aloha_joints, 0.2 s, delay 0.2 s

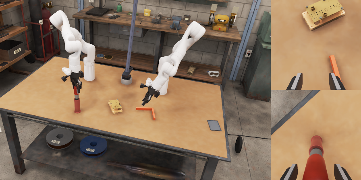R joints -19 44 -58 84 38 72 98, 550 -220 197, 1 2 -100, -64 -77 -2, 61. L joints -44 37 -50 119 2 33 84, 427 247 122, 4 -44 -90, -100 -9 0, 45. Camera 1915 461 1125, -84 -16 -52, -23 97 8
[-0.759, 0.645, -0.869, 2.082, 0.037, 0.570, 1.462, 0.53, -0.339, 0.761, -1.011, 1.474, 0.657, 1.253, 1.702, 0.71]

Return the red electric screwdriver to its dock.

[-0.759, 0.645, -0.869, 2.082, 0.037, 0.570, 1.462, 0.53, -0.347, 0.712, -1.065, 1.363, 0.616, 1.398, 1.742, 0.71]
